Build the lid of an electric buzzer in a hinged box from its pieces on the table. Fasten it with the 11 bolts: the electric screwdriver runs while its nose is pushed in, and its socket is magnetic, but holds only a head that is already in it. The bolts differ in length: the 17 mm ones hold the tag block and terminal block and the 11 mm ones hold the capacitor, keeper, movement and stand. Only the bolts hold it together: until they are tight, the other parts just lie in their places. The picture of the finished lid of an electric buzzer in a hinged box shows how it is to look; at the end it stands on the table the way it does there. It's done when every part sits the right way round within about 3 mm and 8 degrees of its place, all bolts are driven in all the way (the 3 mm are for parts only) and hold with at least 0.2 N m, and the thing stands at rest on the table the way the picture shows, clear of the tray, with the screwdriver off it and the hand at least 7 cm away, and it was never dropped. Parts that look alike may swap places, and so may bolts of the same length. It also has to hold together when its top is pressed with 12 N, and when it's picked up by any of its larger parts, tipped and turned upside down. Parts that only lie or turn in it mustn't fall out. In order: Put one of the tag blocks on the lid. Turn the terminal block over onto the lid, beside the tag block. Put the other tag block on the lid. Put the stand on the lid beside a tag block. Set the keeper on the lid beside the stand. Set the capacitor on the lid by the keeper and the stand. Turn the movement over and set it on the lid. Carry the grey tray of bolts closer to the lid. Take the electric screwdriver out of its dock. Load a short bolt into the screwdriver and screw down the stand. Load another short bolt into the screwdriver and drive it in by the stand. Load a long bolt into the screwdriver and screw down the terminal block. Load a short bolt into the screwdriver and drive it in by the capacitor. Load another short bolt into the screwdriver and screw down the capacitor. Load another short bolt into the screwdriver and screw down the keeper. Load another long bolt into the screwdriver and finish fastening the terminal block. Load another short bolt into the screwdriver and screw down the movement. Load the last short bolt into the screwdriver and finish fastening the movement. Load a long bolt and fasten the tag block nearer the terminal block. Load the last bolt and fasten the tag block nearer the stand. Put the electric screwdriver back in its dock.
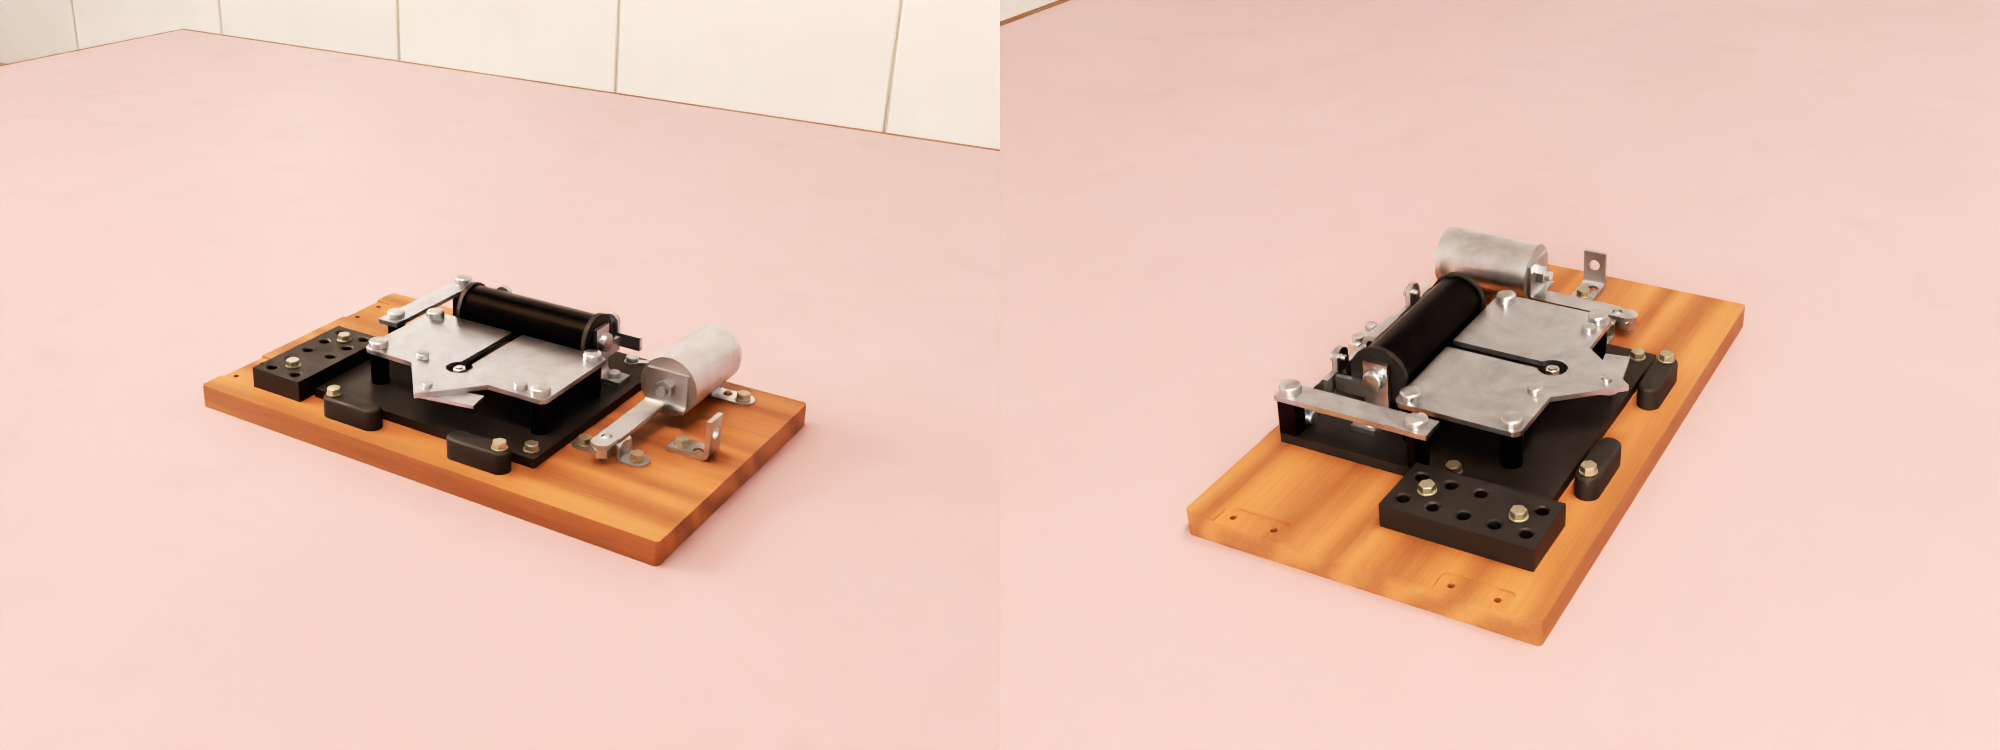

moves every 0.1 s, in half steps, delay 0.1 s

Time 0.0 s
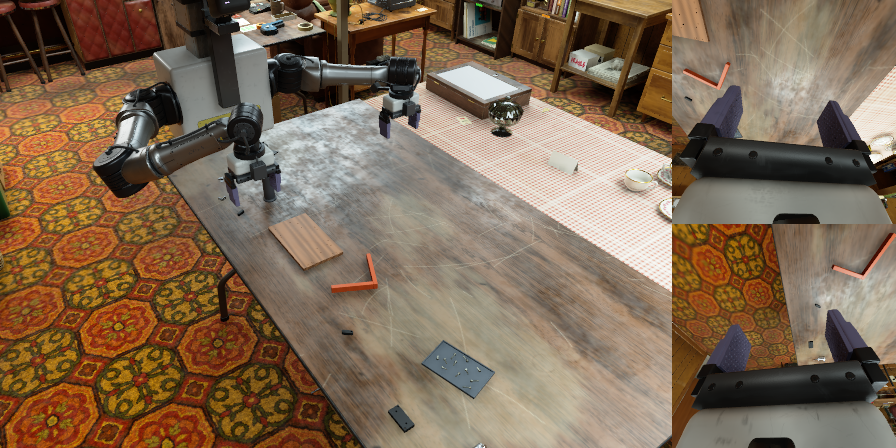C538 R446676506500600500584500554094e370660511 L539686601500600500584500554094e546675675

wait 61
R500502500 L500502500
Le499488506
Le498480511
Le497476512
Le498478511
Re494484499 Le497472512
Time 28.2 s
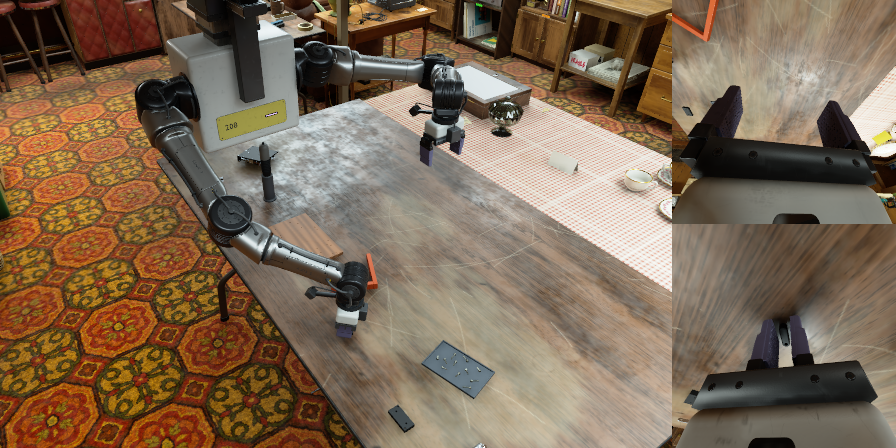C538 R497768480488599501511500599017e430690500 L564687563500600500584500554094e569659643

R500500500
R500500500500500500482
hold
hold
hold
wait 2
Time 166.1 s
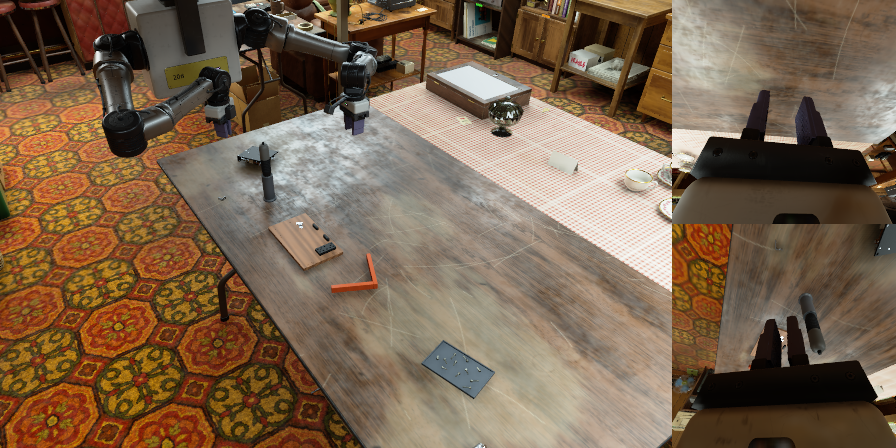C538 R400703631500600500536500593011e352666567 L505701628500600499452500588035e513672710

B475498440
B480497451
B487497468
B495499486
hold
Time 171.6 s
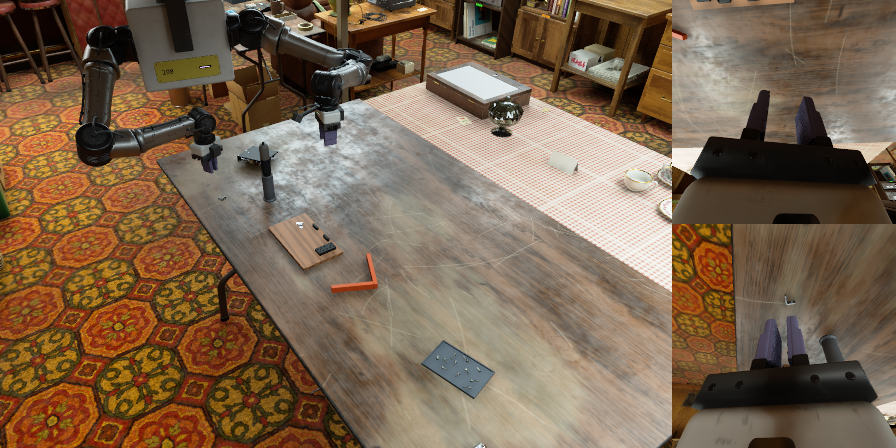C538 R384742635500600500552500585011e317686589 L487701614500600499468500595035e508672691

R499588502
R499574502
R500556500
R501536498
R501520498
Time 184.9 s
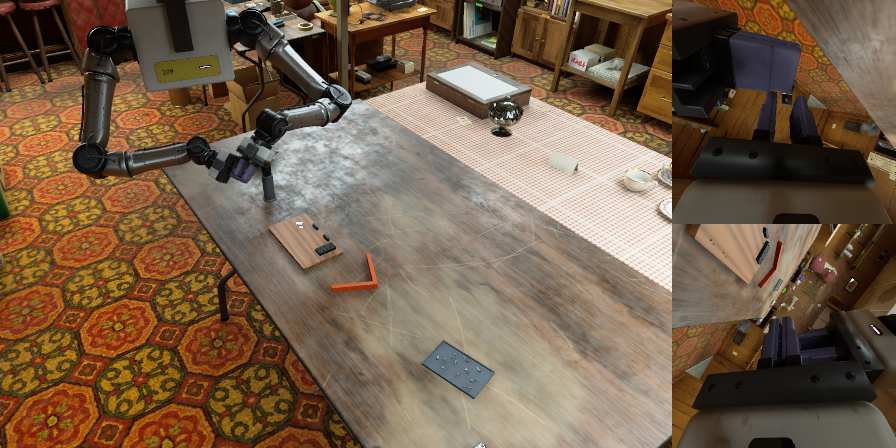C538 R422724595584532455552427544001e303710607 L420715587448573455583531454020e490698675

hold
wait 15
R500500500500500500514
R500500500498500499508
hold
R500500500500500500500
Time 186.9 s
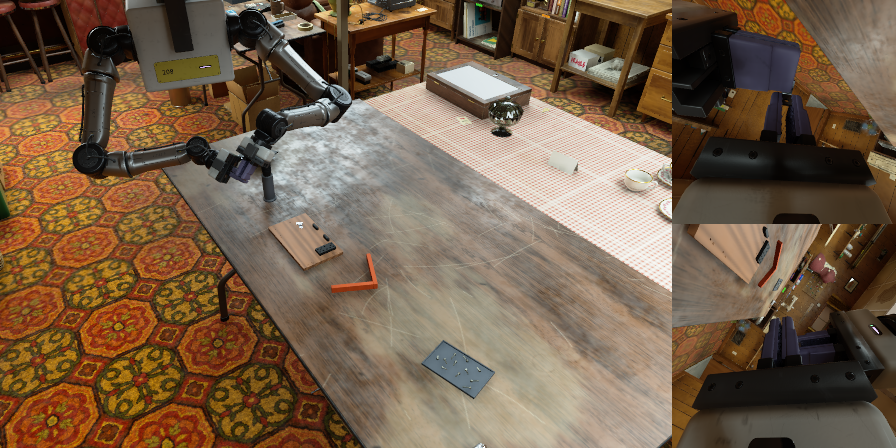C538 R422724595584531455552427545001e303711607 L420715587448572455583531454010e490698675

hold
hold
hold
R489494507
R472488516
R450484520501500502500e456488495
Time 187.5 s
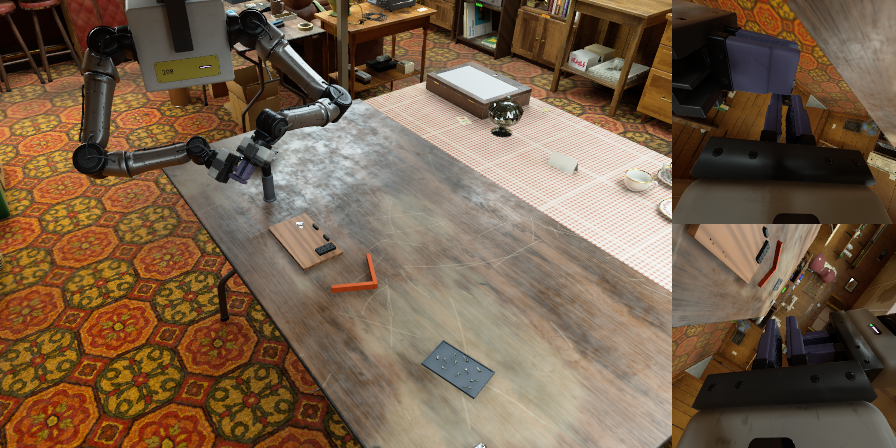C538 R422723595584532455552427545009e302711607 L420715587448573455583531454010e490698675

R435480515504500507500
R422476495509500517500 L501500498
R412478473516500530500e436422451
R406478459520500537500 L504504499497506495500
R405478454521500540500e436392449 L510512503494516486500
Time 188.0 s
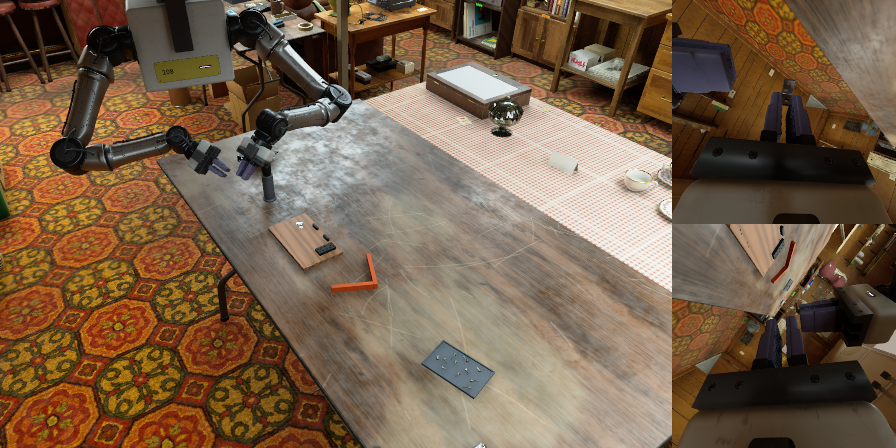C538 R404718596579544458560431540009e288701601 L420715587448573455583532454010e490698675

R405478454523500541500 L517522507491526474500
R403478454523500541500 L522528509489536467500
R401478453523500541500e443402482 L526532510488542463500
R403476454521500540500 L528532511488546463500
R403476454521500540500 L526532510488546465500
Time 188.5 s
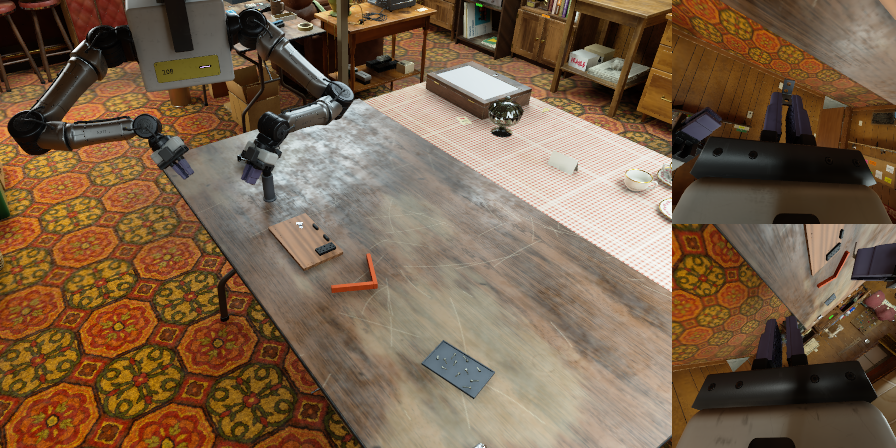C538 R379713584557576469582450528009e271675592 L425721589454580461573509432010e492694674

R403478456523500541500 L526532510490548465500
R401476455523500541500e465434504 L528534513492548466500
R399472454523500541500 L528532511494550467500
R400472457521500540500 L526532512495550469500
R402474457521500540500 L526532510497552470500
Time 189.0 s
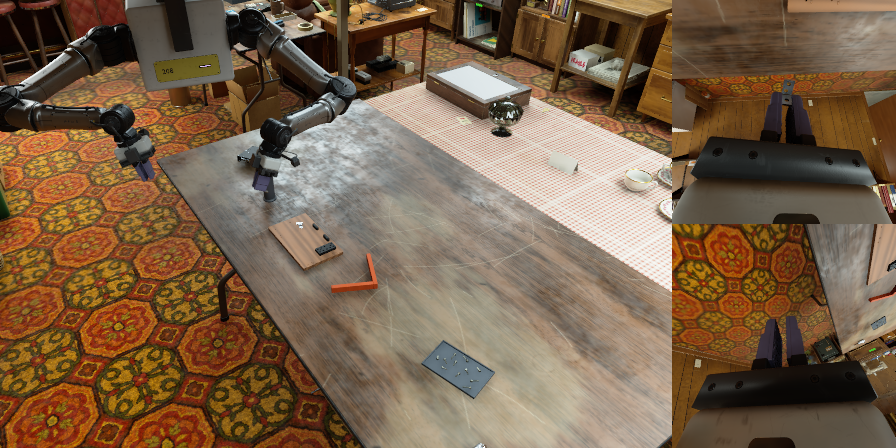C538 R353706573527595486595477521009e261657593 L432730592466590471536484408010e494689673

R417476464519500533500 L528532513497552470500
R438482471515502526500 L526530510498552472500
R462488482509500517500 L526532512500552473500
L526530510501554475500
L528530513503556476500
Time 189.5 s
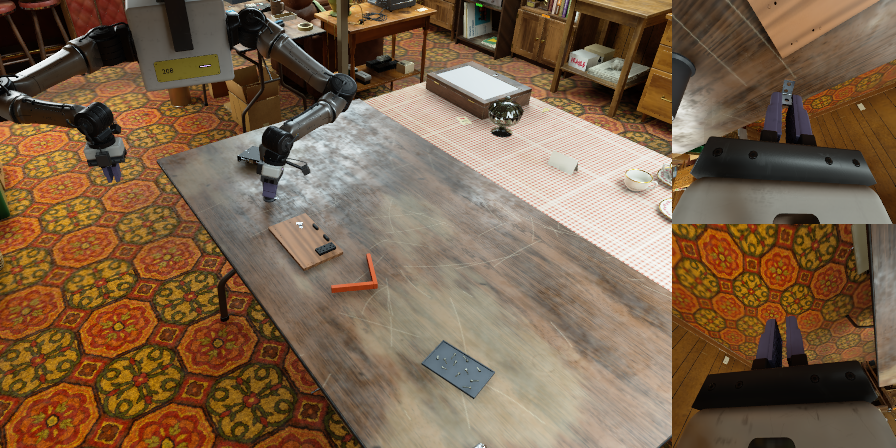C538 R335701565501600500598499519009e258651594 L439738595480596482485479403010e495686670

L528532511505556478500
L526532510506556479500
L526532510508556480500
L526538510508552481500
L522548509509546486500
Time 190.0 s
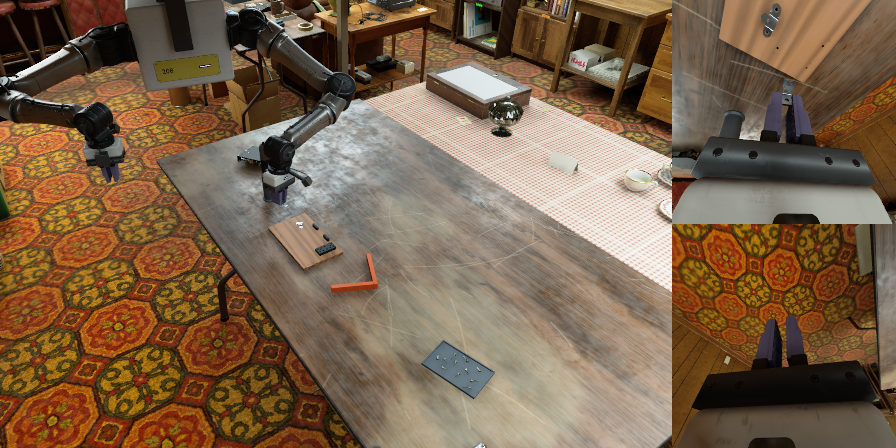C538 R334701565500600500598500520009e258651594 L446747598493600494436491423010e494684667

L517558507507534490500
R498500499 L507556504504520493500
L503546503e490512493
L500532500
L501516498
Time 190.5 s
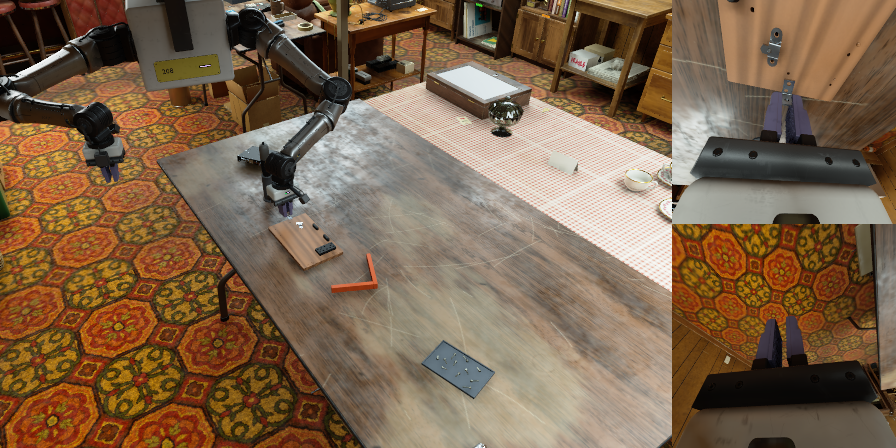C538 R334701565500600500598500519009e258651594 L450760600501600500418501442010e491687664

L500506500
hold
hold
L500500500
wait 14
L500502500501500502500
L499506502
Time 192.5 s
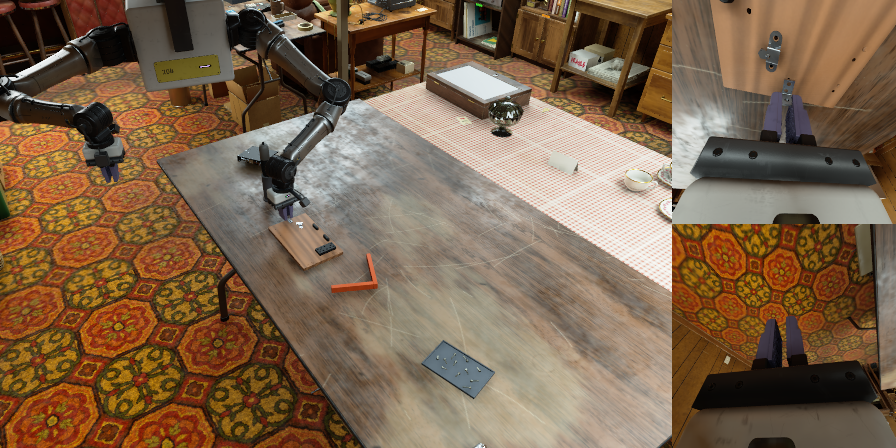C538 R334701565500600500598500519009e258651594 L450762600501600500419500442010e491688664

L499510502501500502500
L499514502
L502512501
hold
hold
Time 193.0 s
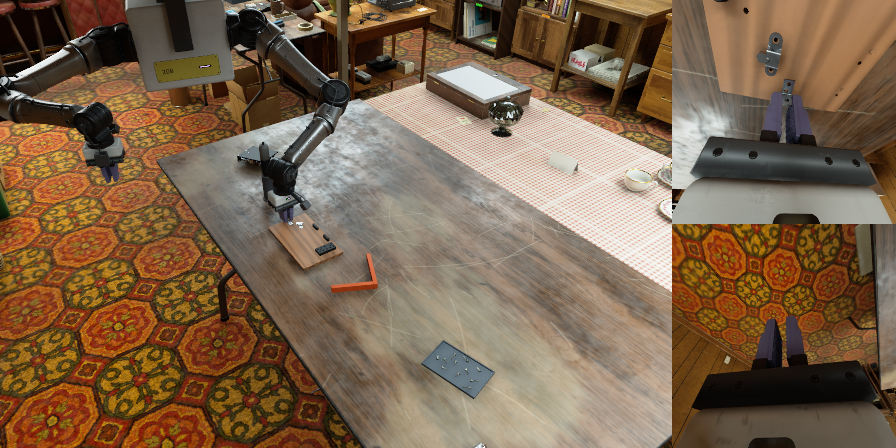C538 R334701565500600500598500519009e258651594 L450765600499600501419500442010e490689664

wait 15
L499502502502500501515
L499502502502500501507
hold
hold
L500502500
hold
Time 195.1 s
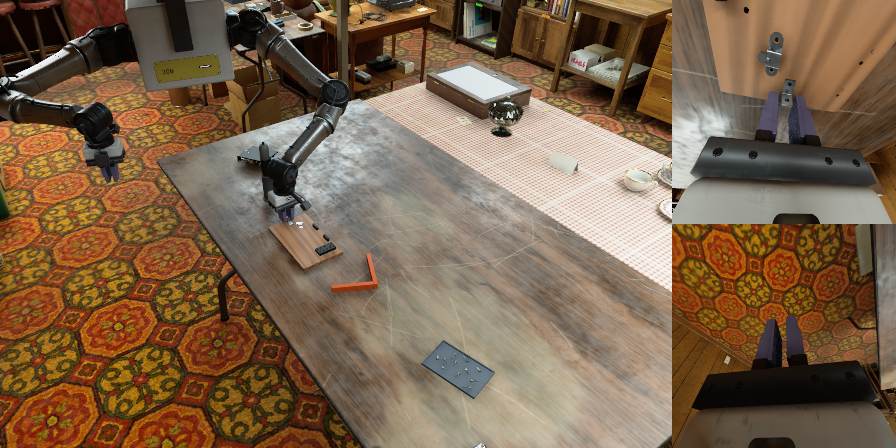C538 R334701565500600500598500519009e258651594 L450765600499600501419500442017e490689664

hold
hold
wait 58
L500494500
L500474500
R508504502500498500530 L502452501
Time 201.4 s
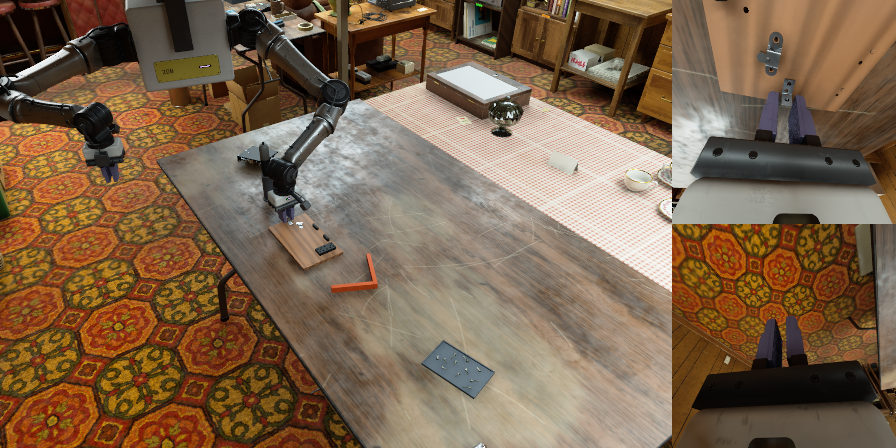C538 R334701565500600500598500519009e258651594 L450764600499600501419500442017e490689664

R526516512500486500500 L510430503500498500500
R547532523500472500500e534510479 L524422510500492500500
R569544534500458500500 L551430518501482498500e540460533
R583550538500450500500 L571448528501474498500
R588552540500448500500 L582456532500470500500
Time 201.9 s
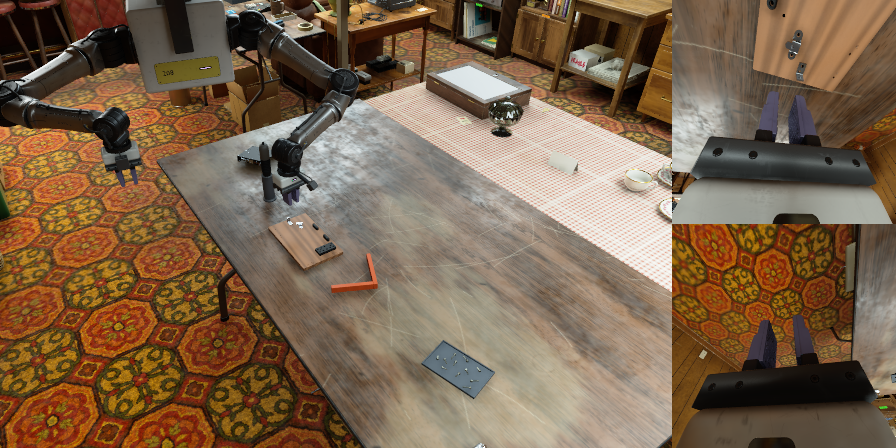C538 R345708570500600500591500541028e265653590 L457747603500600501424500435017e497681668

R588558542500448500500 L583464536500468500500
R588554542500448500500 L584462534500468500500
R588552540501448498500 L582464532499468498500
R586554541501448498500 L580466533501470498500
R585556543500448500500 L572468531500472500500
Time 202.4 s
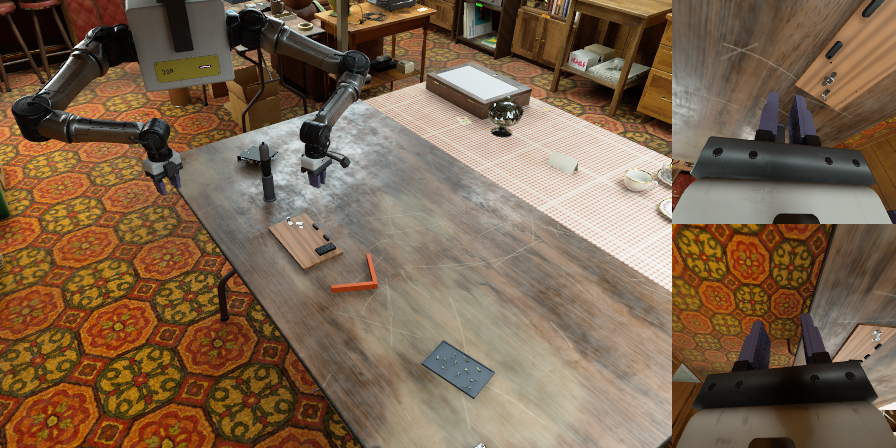C538 R369722580500600501562500578039e286662583 L478737611500600500445500416017e507672683

R586554541498448499500 L558474522500478500500
R581550537498452499500 L538482514500486500500
R564540530500462500500 L517492507500492500500
R544528522500472500500
R520512510
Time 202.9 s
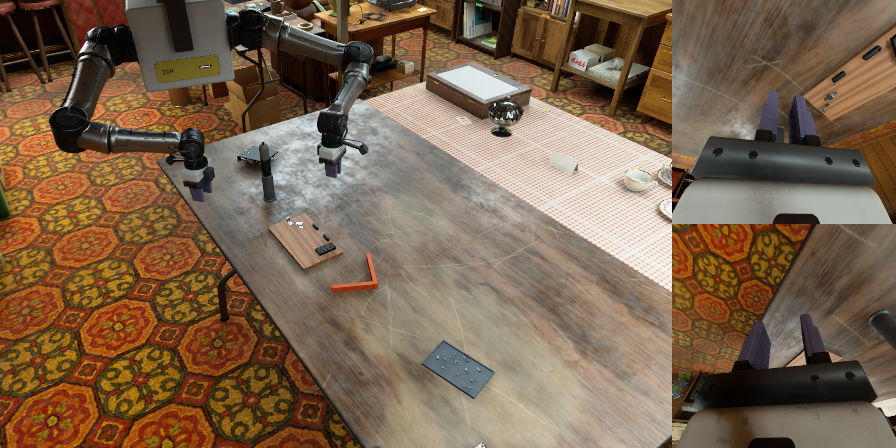C538 R389735590499600500525500597039e308670582 L489732616500600500458500409017e510667692

hold
R500500500501500498500
R500500500
hold
hold
B501500500
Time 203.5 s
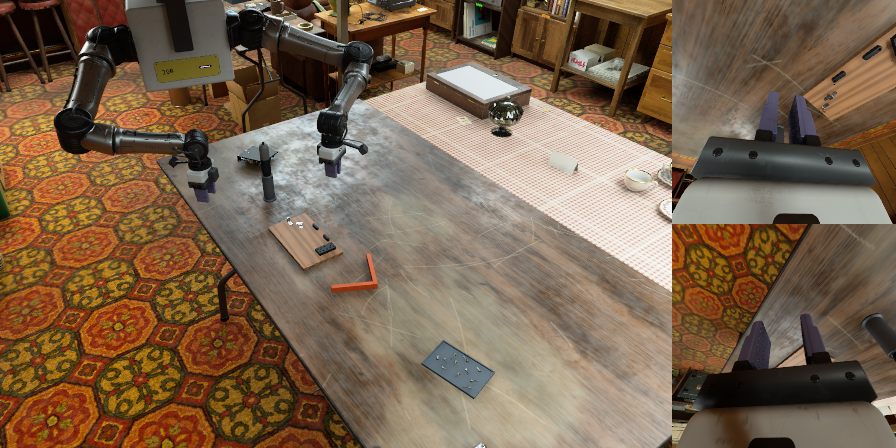C538 R390736591500600500521500598039e311671583 L489732616500600500458500409017e510667692

B504501501
B509502501
B514503502
B519505503
B523507504
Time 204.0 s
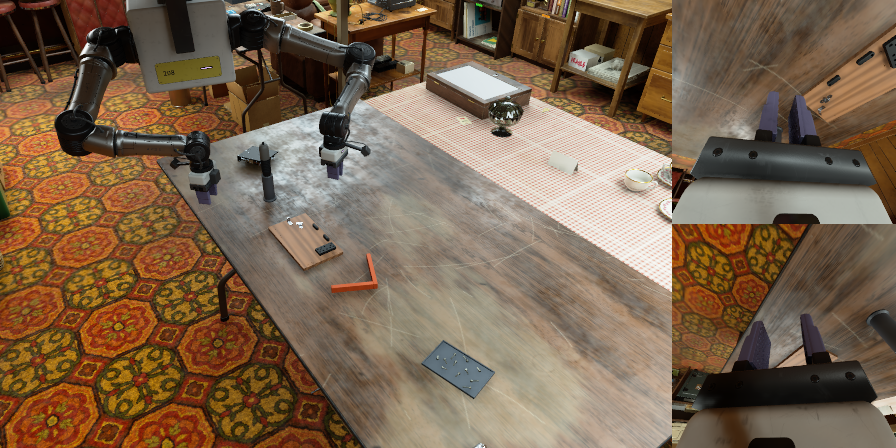C538 R393736587500600500521500598039e313671580 L491732613500600500459500409017e512667690

B528507504
B533508505
B537510506
B541510506
B545510507
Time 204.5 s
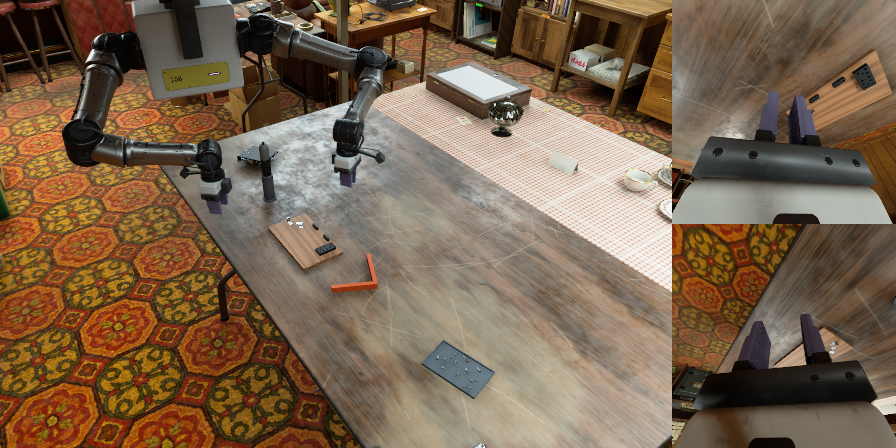C538 R404736573500600500519500598039e323671566 L502732601500600500460500408017e521667679

B548512507
B552513508
B556513509
B560513509
B562513509
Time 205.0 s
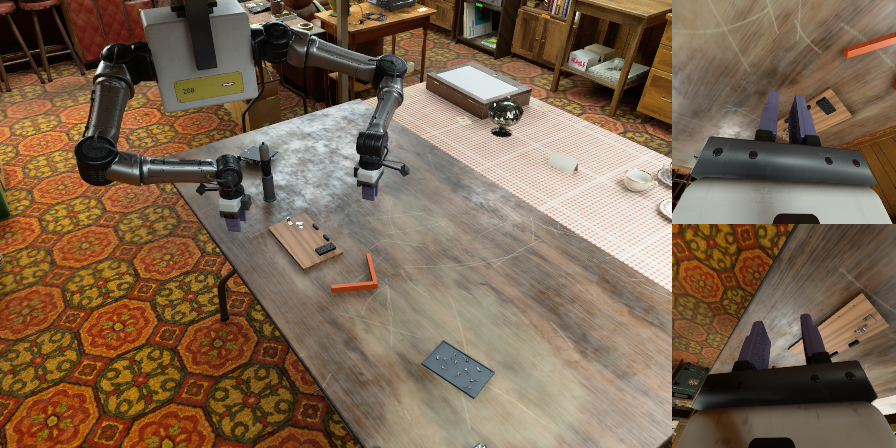C538 R422736551500600500517500599039e341671542 L519732581500600500463500407017e535667661

B565514510
B568514510
B570513511
B572513511
B573513511
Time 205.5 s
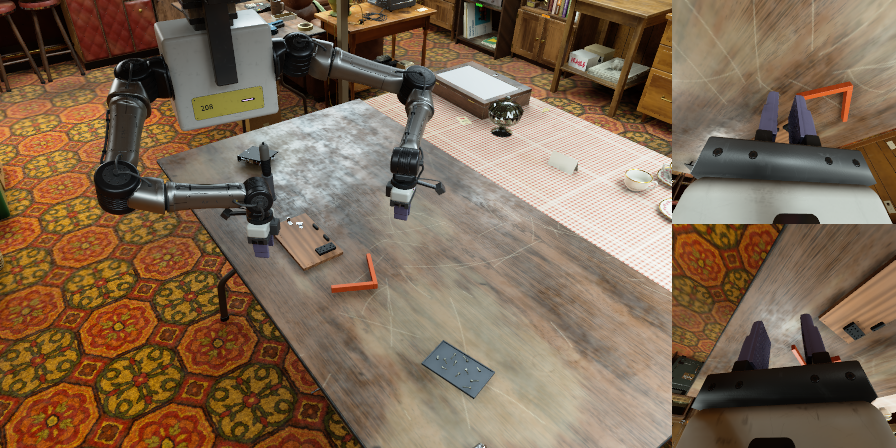C538 R445736522500600500513500599039e365671511 L542732556500600500467500406017e554667637

B575513511
B576513511
B577512511
B577511512
B577510512
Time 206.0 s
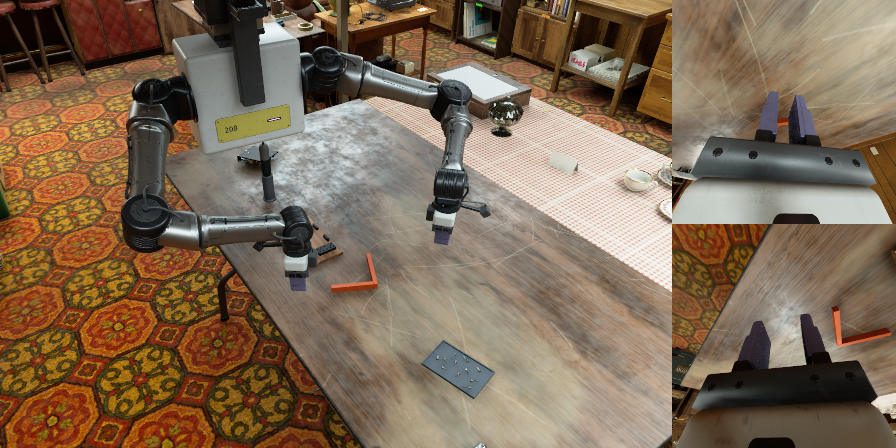C538 R472736490500600500509500600039e391671476 L567732528500600500470500404017e576667609

L502500501 B577510512
B577509511
B576508511
B574508511
B573507511
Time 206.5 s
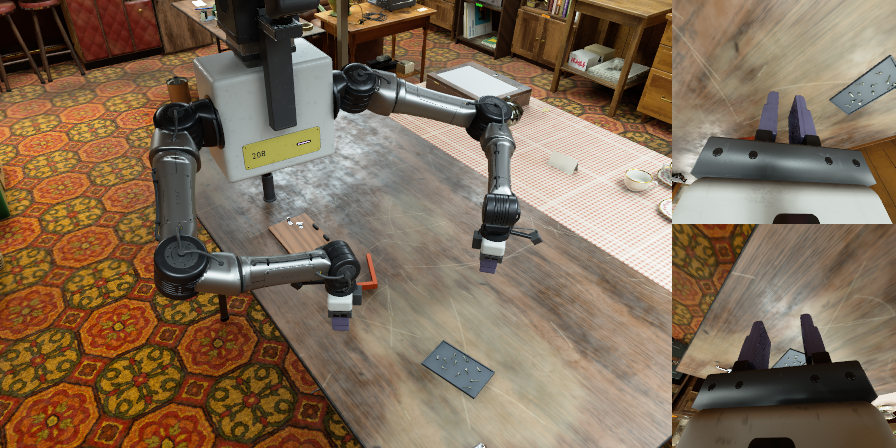C538 R498736458500600500505500600039e418671440 L591732499500600500474500403017e597667581

B571506511
B569505510
B566504510
B563504509
B560504509
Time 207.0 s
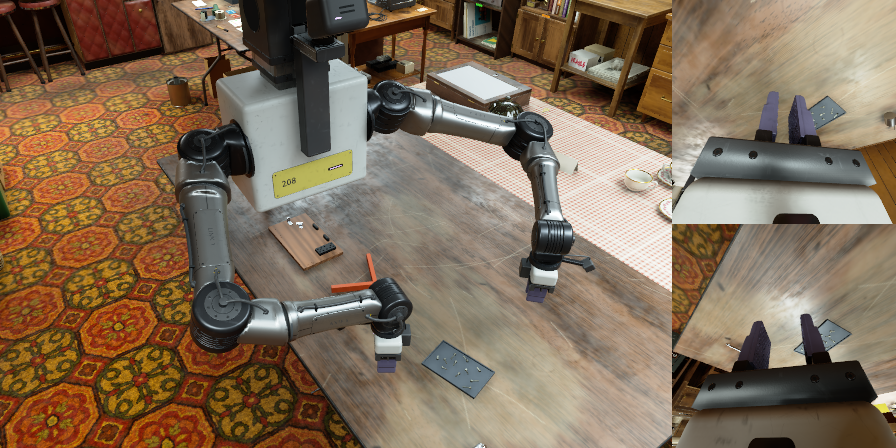C538 R522736429500600500501500600039e443671408 L613732474500600500478500402017e616667556

B557503508
B554502508
B550502507
B546501507
B541501506
